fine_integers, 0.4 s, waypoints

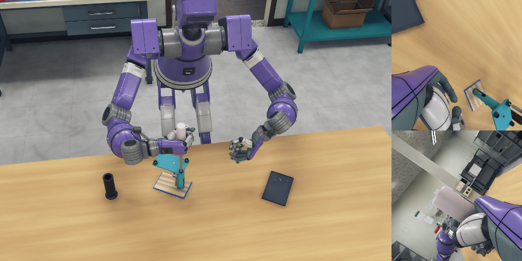R 508 -64 317, -67 74 4, 74 67 3, 0, tips 35 63 103, 20 36 69, 5 36 69, -9 32 63. L 495 82 163, -22 -97 -14, -36 -6 93, 2, tips 17 -35 106, 18 -60 107, 7 -44 74, -10 -40 66. Base. Camera 1502 -246 1362, -68 13 -72, 17 99 3
50785,-6402,31705,-6118,-14447,-6857,0,3506,6295,10324,1969,3641,6929,492,3570,6877,-926,3227,6324,49509,8184,16285,16457,-4752,893,206,1749,-3466,10607,1834,-5982,10723,666,-4363,7417,-1001,-4036,6619,0,0,0

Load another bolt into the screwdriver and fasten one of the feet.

50780,-6575,31517,-6141,-14501,-6846,0,3410,6546,10190,2078,4555,5544,603,4570,5678,-1006,4209,5505,49495,8184,16292,16458,-4754,894,195,1744,-3483,10607,1833,-5973,10715,663,-4326,7392,-1002,-4031,6554,7,-21,-1
